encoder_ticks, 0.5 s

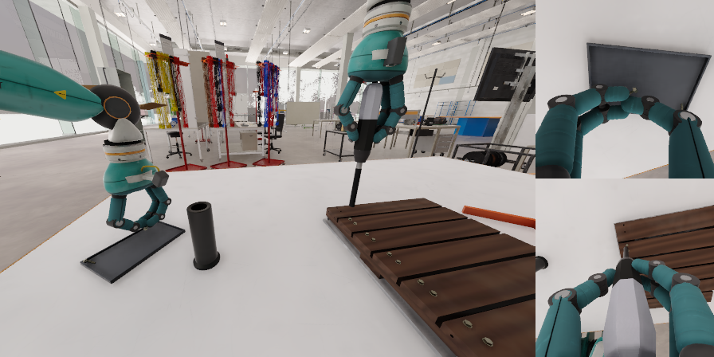R joints 116 68 -90 97 -75 82 -38, 520 -208 222, 3 1 -100, 0 -100 -1, 18, tips 0 -17 144, 12 16 146, -12 20 146. L joints 88 59 -80 87 -94 74 -158, 539 227 31, 0 0 -100, -90 44 0, 0, tips 0 5 129, 12 -4 130, -12 -2 129. Torso joints 438. Base. Head -4 20. Camera 197 -7 257, 94 -7 -34, -8 -100 0
3370,2823,1030,3154,1200,2980,1619,18,0,-17,144,12,16,146,-12,20,146,3052,2714,1138,3039,983,2889,256,0,0,5,129,12,-4,130,-12,-2,129,438,0,0,2048,1999,2275

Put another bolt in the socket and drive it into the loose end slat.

3329,2863,1092,3252,1252,2866,1648,4,0,10,130,12,-6,137,-12,-3,137,3040,2802,1195,3173,1055,2873,466,0,0,-2,124,12,2,127,-12,3,126,438,0,0,2048,2000,2275
